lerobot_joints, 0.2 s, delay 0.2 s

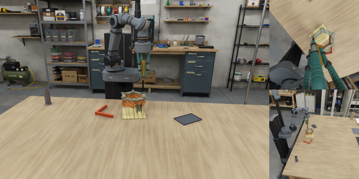R joints -2 -47 8 95 -26 90 -82, 420 247 262, 1 3 -100, 97 24 1, 30. Torso joints 679. Base. Camera 1675 315 595, -94 -9 -33, -10 100 0
{"j1.pos": -2.2, "j2.pos": -46.7, "j3.pos": 7.8, "j4.pos": 95.4, "j5.pos": -25.6, "j6.pos": 90.0, "j7.pos": -81.8, "grip.pos": 23, "t1.pos": 679.3, "forward.pos": 0.0, "left.pos": 0.0, "turn_left.pos": 0.0}

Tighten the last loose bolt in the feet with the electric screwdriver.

{"j1.pos": -2.0, "j2.pos": -46.8, "j3.pos": 8.3, "j4.pos": 96.4, "j5.pos": -24.9, "j6.pos": 88.3, "j7.pos": -81.2, "grip.pos": 16, "t1.pos": 679.0, "forward.pos": 0.0, "left.pos": 0.0, "turn_left.pos": 0.0}
